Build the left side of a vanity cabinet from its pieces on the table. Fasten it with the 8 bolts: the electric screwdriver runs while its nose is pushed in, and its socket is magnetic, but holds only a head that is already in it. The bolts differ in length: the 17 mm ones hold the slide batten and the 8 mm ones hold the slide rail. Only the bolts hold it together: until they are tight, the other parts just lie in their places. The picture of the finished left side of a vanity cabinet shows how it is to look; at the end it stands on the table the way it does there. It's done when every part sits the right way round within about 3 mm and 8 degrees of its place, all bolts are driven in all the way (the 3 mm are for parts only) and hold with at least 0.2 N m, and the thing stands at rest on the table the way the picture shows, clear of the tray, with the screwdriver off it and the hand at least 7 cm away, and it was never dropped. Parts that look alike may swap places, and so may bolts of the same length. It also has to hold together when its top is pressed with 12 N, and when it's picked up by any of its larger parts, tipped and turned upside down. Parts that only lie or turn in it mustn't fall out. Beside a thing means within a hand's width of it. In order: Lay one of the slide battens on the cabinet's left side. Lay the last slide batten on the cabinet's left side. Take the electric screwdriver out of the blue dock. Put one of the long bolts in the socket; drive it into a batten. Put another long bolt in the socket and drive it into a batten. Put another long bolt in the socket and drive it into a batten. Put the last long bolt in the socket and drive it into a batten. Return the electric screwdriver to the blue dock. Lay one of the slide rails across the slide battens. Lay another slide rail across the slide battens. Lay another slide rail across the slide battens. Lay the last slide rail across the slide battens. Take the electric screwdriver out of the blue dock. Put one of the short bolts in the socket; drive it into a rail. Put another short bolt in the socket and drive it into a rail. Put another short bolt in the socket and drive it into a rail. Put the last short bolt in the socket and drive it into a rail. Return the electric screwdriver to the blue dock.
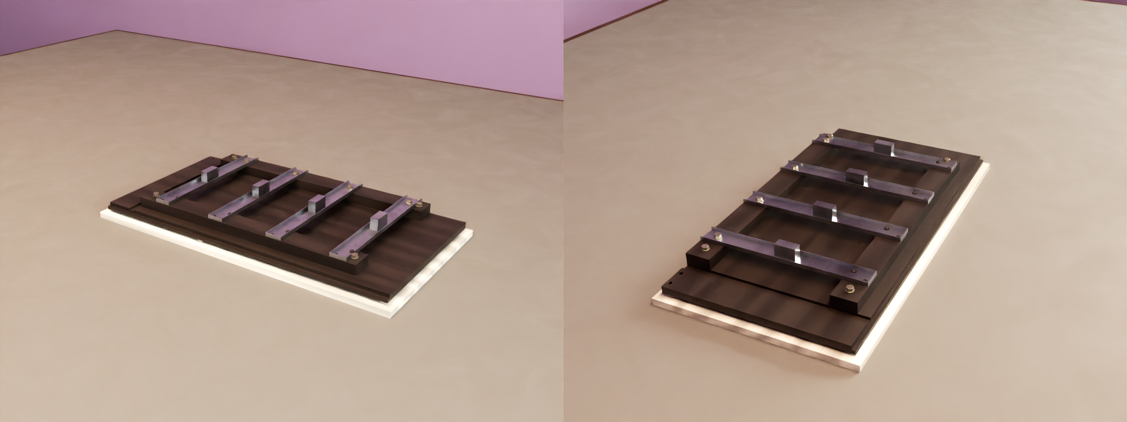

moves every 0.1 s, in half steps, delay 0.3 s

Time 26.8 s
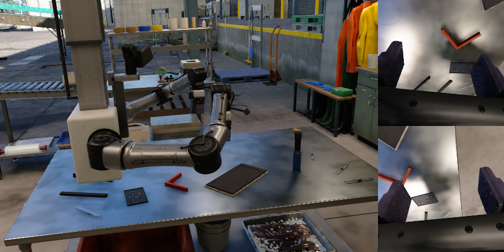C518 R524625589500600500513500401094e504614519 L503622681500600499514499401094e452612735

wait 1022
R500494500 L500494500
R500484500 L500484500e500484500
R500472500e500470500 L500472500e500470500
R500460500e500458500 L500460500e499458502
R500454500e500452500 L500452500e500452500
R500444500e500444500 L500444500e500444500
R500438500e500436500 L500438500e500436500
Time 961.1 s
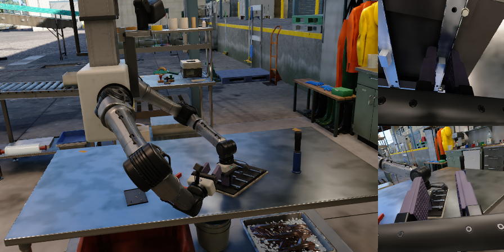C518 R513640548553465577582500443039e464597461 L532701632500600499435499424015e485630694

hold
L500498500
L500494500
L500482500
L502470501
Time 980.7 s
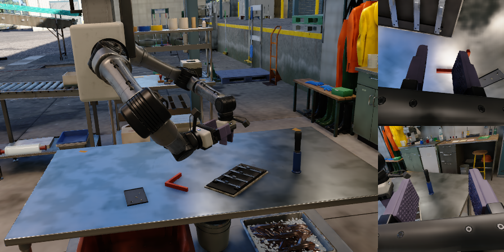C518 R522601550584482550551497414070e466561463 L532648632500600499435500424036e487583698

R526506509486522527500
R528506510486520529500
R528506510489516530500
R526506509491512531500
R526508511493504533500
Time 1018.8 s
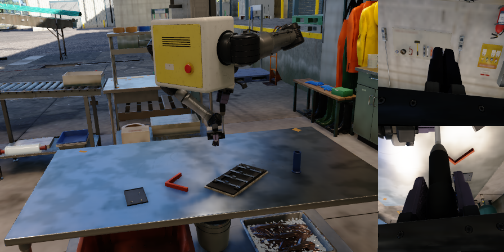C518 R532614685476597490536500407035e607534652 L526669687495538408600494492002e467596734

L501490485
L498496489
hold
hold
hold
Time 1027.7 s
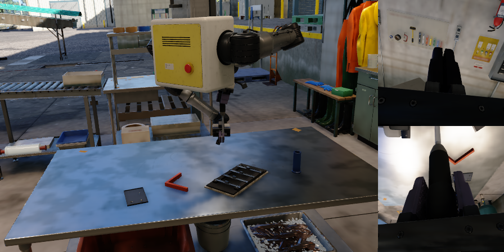C518 R532614684476596490536500407035e607533652 L532664686494530405600500494002e473596732

R496510499 L499498502
R498508499
R498512499
R500506500
R502508501
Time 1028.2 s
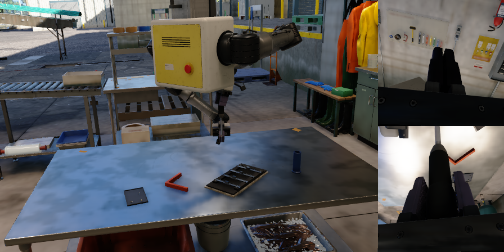C518 R530616684476597490536500407035e605534654 L532664686494530405600500494002e473596733

R502508501
R500508500
R500510500 L501496498489498500500
R500510500 L501498496478498501500
R500506500 L500498494478500501500
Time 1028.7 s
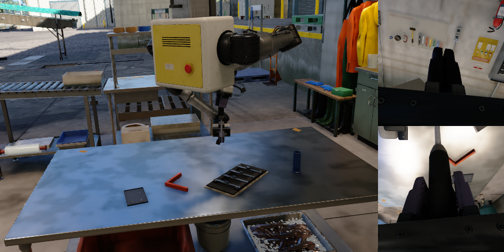C518 R530618684475596490536500407035e605535654 L532665686494531405600501494002e473596733

R502498501 L501496496
R501496503 L500496500491500501500
L501496498485500501500
L500498494480500502500
L499498496478500501500e508526471
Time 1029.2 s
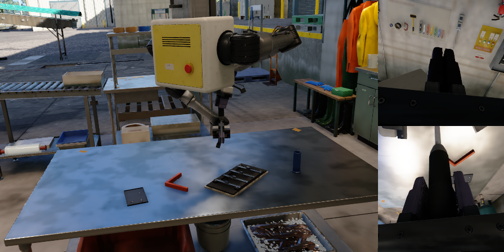C518 R530619684476596489536499407035e605536654 L532665685494519402600500494002e475600730

R500504500 L499498497485500501500
R500510500 L499498497493500502500
R500512500 L500498500
hold
R500506500
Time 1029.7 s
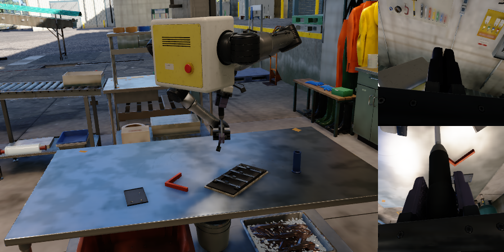C518 R530619684476596490536499407035e605536654 L532664684494505400600500494002e477605724

hold
R500502500
R500496500
R500496500
hold
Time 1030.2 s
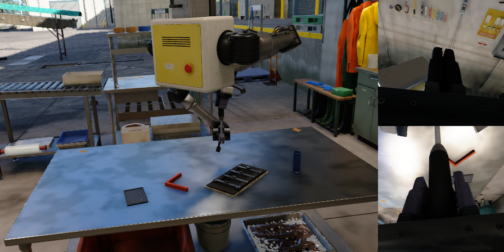C518 R530620684475596490536499407035e605536654 L532665684494504400600501494002e477605724

hold
hold
hold
hold
hold
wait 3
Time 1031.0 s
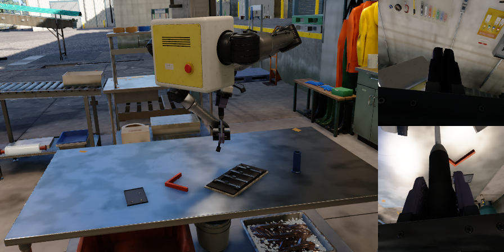C518 R530619684476597490536500407035e605536654 L532664684494504400600501494001e477605724

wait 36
L500498500498500499514
L500498500498500499509
hold
hold
hold
R500500500
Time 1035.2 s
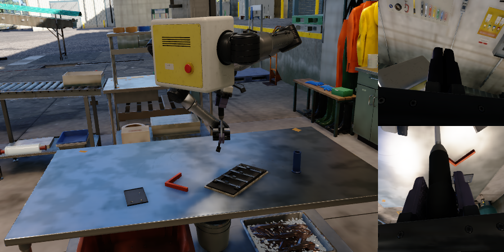C518 R530619684476596490536500407035e605536654 L532664684494504400600500494001e477605724

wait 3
L501502504
L502504511
R500498500 L502508520
R499492502 L498512529502500501500
R502488501 L486516521507500498500
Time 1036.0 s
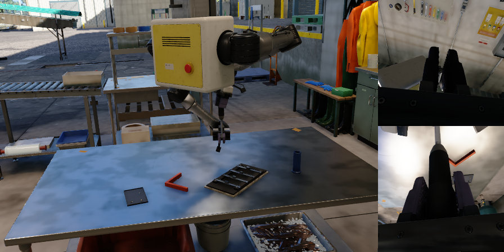C518 R530619684476597490536500407035e605536654 L532664685494503400600500494010e477605724

R505488498 L470518500513500494500
R516498491500496500500 L448522473520500490500
R532514482500490500500 L431526455528502487500
R550530471500486500500 L424526444531502485500
R564544463501484498500 L426524440531502485500
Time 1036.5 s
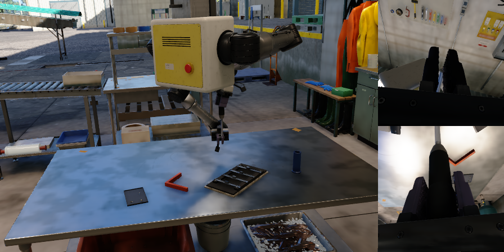C518 R531617684476597490536500407035e605535653 L529668689494508401600499494010e476605724

R571550459501482498500 L424524439531502483500e427480515
R571550459500480500500 L423524441531504483500
R571550461498480499500 L423524441531504485500
R571552461498480499500 L424524439530506487500
R571552461500480500500e536534447 L423524441532506488500
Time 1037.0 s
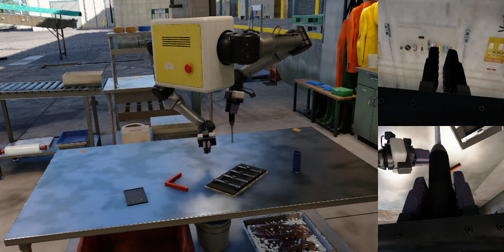C518 R545626676478597488548500412035e615539645 L509675674495536407599487490010e454601730

R573550462500480500500e539546437 L422524443532506488500e468490501
R568550462500482500500e535554432 L424522444532508488500
R561548464500484500500 L428522445530508487500
R548542472500488500500e516532459 L428520445529510489500
R531540483500492500500e507540468 L427524447529510489500
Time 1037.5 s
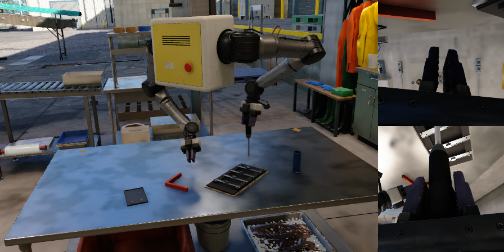C518 R565641665480597484564500423035e625548631 L488681658497563422596479480010e441597730

R515532493500496500500e502540477 L426522446531510490500
R505522498500498500500 L424522446533510490500
R502512501 L424524446533510490500
R502502501 L424522446533510490500
R500500500 L426522446533512490500
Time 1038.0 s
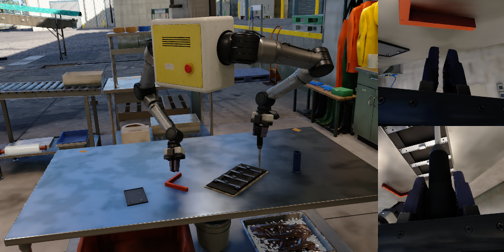C518 R576653659482597481572500430035e629560619 L467687642498582443591478465010e429601721

L426520446532512492500
L426518446534512493500e461512423
L424518446534514495500
L426518446532514494500
L427518447531512496500
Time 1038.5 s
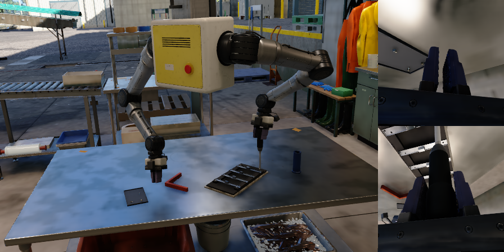C518 R576655659482597481572500430035e629561619 L446693627501595470585484450010e412606701

L437516455527510497500e487512430
L458512468520508498500
L476506483513504500500
hold
L496500499
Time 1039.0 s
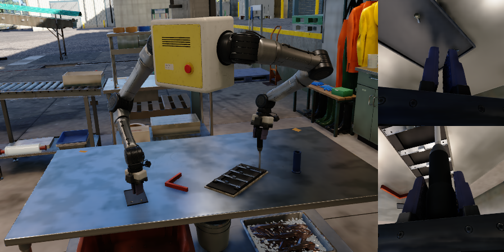C518 R576655658482597481572500430035e629561619 L426698612503600499578497437010e405609679

hold
hold
hold
hold
hold
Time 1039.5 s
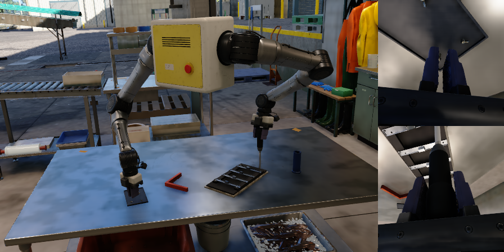C518 R576655659482597481572500430035e629561619 L423699610503600504577500436010e404609675

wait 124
R500500500
R500502500
R497506497
R495508496
R497508497
R498508499
R498508499
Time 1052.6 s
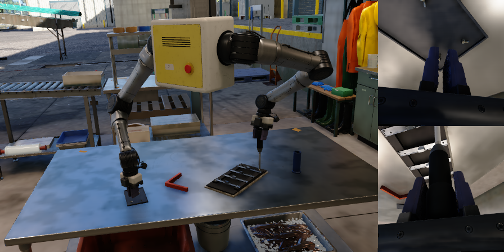C518 R576656658482597481572500430035e628562619 L423699610503600504577500436010e404609675

R500506500
R500504500
R500504500
R500504500
R502502501
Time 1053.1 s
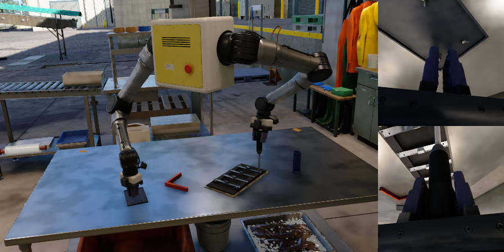C518 R575658658482597481572500430035e628564619 L423699610503600504577500436010e404609675

R503502499
R501502498
hold
hold
R500502500
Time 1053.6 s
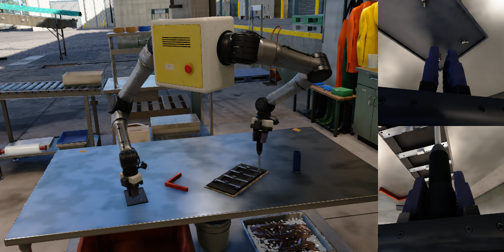C518 R575659658481596481572500430035e628564619 L423699610503600504577500436010e404609675

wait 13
R500504500
R500506500
R500506500
R501508498
hold
L500500500
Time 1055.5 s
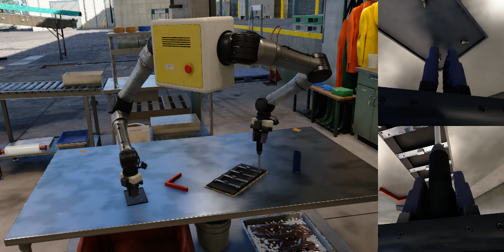C518 R575659658481596481572500430035e628565619 L423699610503600504577500436010e404609675

hold
R500506500
hold
hold
hold
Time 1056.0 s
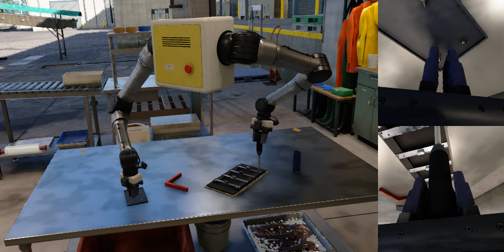C518 R575659658481596481572500430035e627565619 L423699610503600504577500436010e404609675

hold
hold
hold
hold
R500506500
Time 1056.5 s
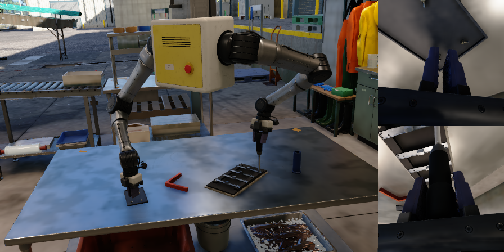C518 R575660658481596481572500430035e627565619 L423699610503600504577500436010e404609675

hold
hold
R501506498
hold
hold
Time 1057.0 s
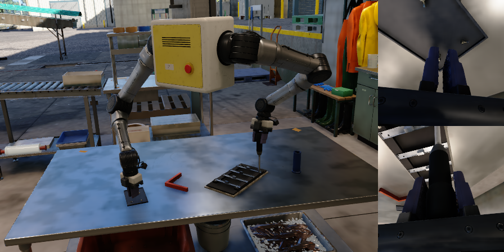C518 R575660658481596481572500430035e627565619 L423699610503600504577500436010e404609675

hold
hold
R501506498
hold
hold
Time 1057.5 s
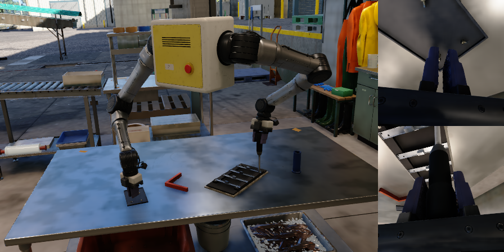C518 R575660658481596481572500430035e627565619 L423699610503600504577500436010e404609675

R498506499
hold
R500506500
hold
hold
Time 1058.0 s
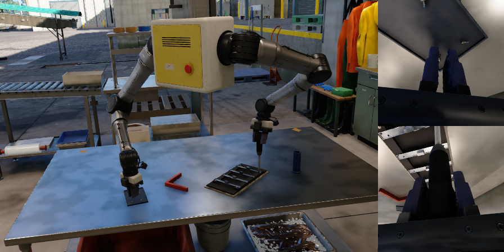C518 R575660658482596481572500430035e627565619 L423699610503600504577500436010e404609675

hold
R500506500
hold
hold
R501506498
